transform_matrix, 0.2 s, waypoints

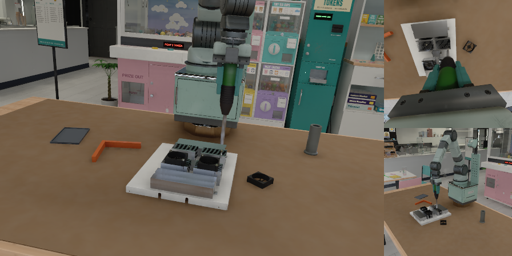R 377 93 254, 0 0 -100, -8 100 0, 37. Camera 1210 152 428, -93 -17 -33, -20 98 7
matrix: -0.996 -0.085 0.003 0.377 -0.085 0.996 -0.001 0.093 -0.003 -0.001 -1.000 0.254; gripper: 0.037

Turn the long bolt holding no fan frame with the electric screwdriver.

matrix: -0.996 -0.085 0.003 0.377 -0.085 0.996 -0.001 0.093 -0.003 -0.001 -1.000 0.255; gripper: 0.000
